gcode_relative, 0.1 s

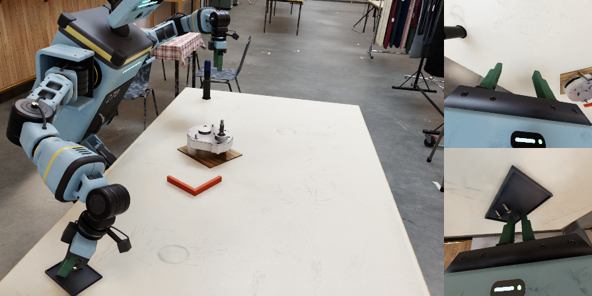R 308 -748 788, -50 -17 -85, 33 -94 0, 15. L 429 380 999, 0 0 -100, 42 -91 0, 64. Base. Camera 761 -1359 1446, -15 89 -44, 98 19 5

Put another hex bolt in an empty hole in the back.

T1 G91 G1 X-1.9 Y-0.3 Z-2.2
